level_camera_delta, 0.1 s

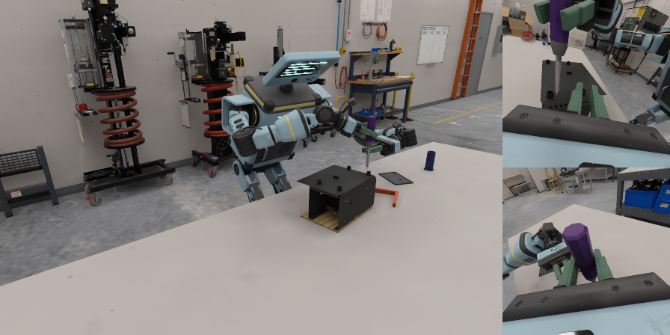R 456 306 1159, 93 38 -3, -3 0 -100, 29. L 467 398 1229, -94 14 -32, -32 0 95, 14. Base. Camera 624, -1 35 94, 100 4 0

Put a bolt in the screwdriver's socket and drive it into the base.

R500506500500500500471 L500500500500500500500 B500500500
